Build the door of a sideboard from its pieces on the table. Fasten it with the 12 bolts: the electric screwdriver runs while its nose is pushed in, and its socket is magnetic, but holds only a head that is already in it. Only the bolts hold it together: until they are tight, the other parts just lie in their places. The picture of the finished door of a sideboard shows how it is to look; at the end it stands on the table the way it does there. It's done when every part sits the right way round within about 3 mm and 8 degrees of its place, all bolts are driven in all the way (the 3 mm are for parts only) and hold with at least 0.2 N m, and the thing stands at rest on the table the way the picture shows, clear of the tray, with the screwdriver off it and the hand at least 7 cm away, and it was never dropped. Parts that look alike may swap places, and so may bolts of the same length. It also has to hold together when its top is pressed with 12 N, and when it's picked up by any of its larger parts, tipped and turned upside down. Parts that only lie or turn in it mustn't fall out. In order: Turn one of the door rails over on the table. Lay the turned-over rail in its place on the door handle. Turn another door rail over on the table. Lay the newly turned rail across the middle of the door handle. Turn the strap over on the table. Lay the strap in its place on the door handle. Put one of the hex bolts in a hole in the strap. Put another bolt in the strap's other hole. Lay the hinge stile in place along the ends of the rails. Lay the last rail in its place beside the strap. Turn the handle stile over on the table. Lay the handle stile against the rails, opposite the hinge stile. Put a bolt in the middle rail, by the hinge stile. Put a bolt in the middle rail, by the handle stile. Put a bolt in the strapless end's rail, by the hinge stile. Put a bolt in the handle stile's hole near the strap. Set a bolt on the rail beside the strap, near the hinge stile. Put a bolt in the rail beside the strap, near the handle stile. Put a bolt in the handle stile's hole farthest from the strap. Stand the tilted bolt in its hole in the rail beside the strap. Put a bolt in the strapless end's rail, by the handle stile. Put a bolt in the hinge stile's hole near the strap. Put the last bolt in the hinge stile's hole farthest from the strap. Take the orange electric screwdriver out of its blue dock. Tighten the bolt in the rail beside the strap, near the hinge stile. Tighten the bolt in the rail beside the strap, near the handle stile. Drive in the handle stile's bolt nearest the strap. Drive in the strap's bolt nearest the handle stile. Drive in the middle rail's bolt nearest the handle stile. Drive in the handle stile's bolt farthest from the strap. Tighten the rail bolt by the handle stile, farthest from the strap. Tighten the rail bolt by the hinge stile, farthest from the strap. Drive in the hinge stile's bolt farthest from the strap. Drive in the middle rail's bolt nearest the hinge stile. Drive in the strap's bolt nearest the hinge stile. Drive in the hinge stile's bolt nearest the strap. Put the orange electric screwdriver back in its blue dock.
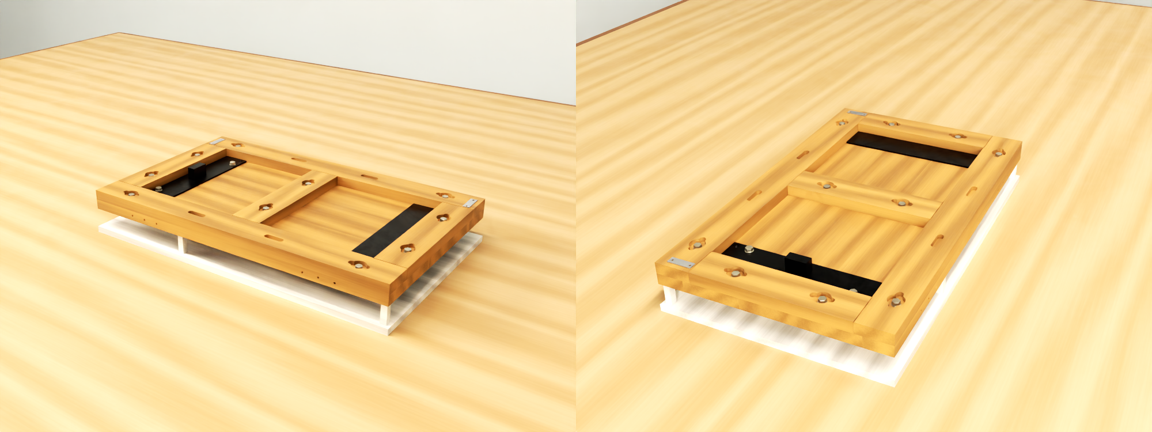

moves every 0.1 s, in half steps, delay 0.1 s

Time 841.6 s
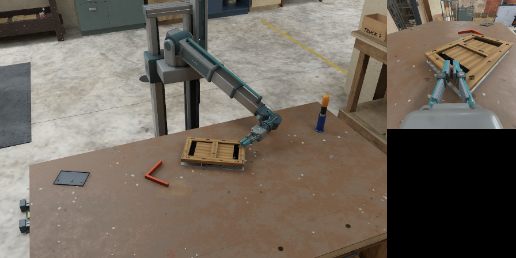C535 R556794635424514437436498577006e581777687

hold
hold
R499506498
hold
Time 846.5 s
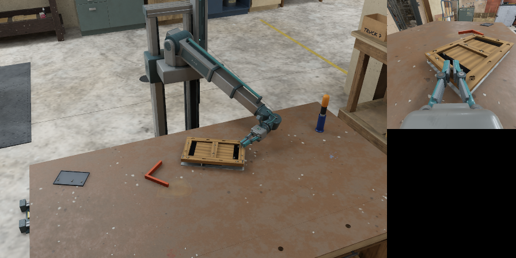C535 R556794635424514436435498576006e581777687

hold
hold
hold
hold
R497506503
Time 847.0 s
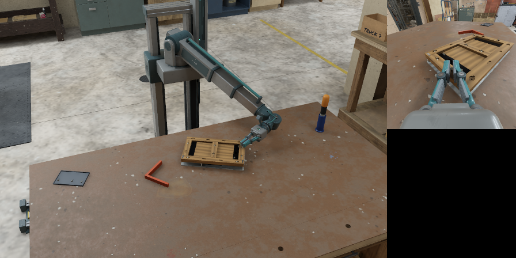C535 R556794635424514436435498576006e581777687

R497506505
hold
hold
hold
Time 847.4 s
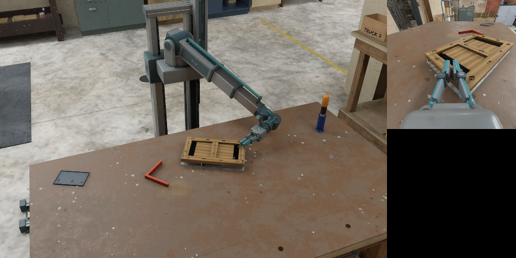C535 R556794635424514436435498576006e581777687

hold
hold
hold
hold
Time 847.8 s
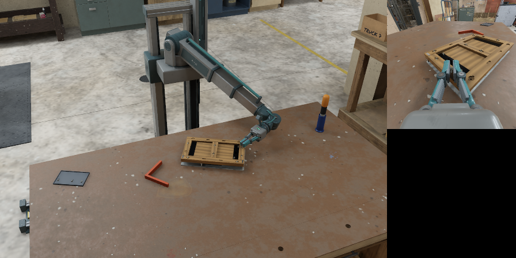C535 R556794635424514436435498576005e581777687

hold
hold
hold
hold
hold
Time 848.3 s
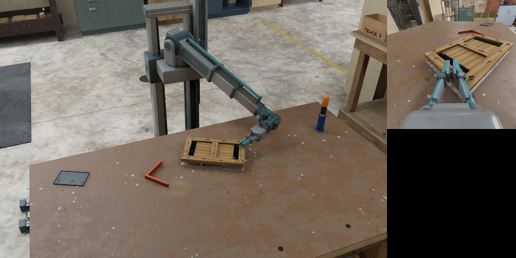C535 R556794635424514436435498576005e581777687

hold
hold
hold
hold
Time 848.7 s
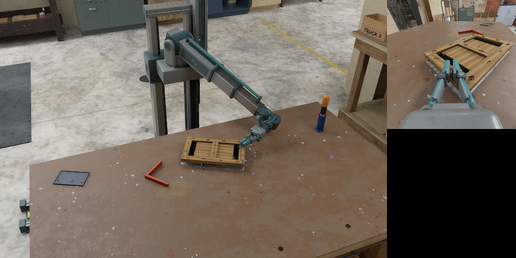C535 R556794635424514436435498576005e581777687

R501504502
hold
hold
hold
hold
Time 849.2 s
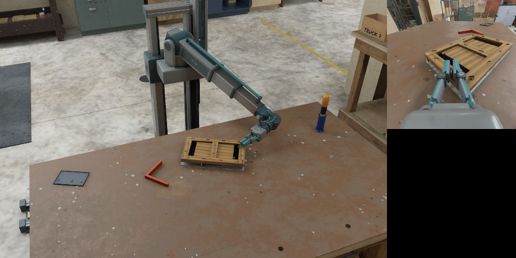C535 R556794635424514436435498576005e581777687

hold
hold
hold
hold
hold
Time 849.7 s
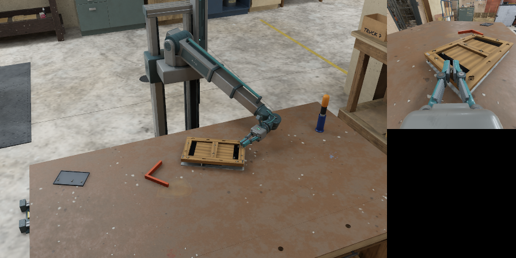C535 R556794635424514436435498576005e581777687

hold
hold
hold
hold
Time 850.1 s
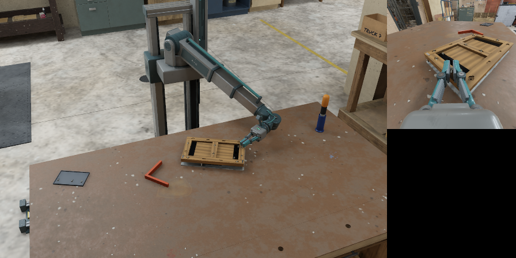C535 R556794635424514436435498576005e581777687

hold
hold
hold
hold
hold
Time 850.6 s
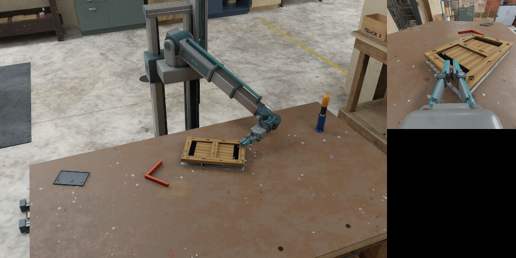C535 R556794635424514436435498576005e581777687

R504506502
R507506502
hold
hold
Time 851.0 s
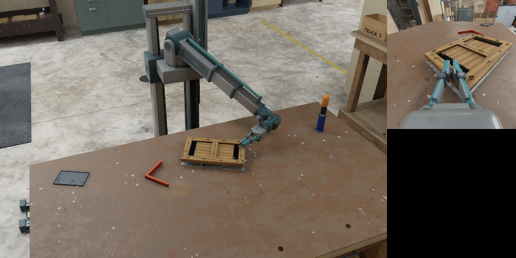C535 R556794635424514437436498577005e581777687

hold
hold
hold
hold
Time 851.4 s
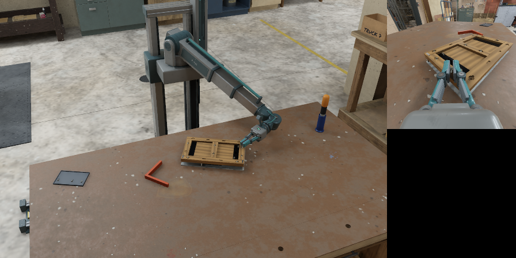C535 R556794635424514437436498577005e581777687

hold
hold
hold
hold
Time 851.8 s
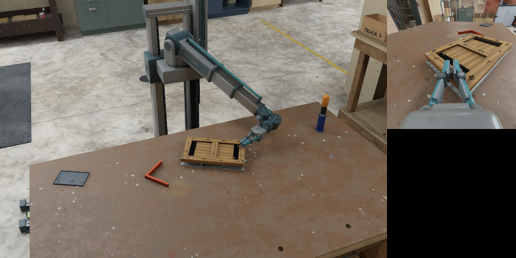C535 R556794635424514437436498577005e581777687

hold
hold
hold
hold
